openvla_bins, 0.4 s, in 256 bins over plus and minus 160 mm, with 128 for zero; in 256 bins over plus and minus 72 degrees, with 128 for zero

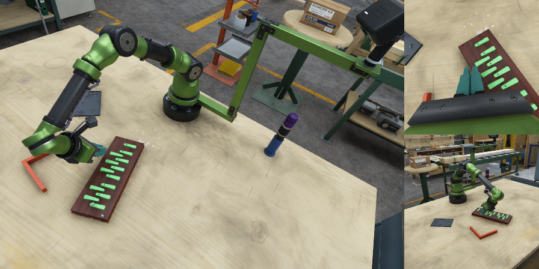R -330 50 733, 17 15 97, 84 50 -23, 6. Camera 1460, 18 -64 -74

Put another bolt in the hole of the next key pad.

137 146 111 157 101 88 1
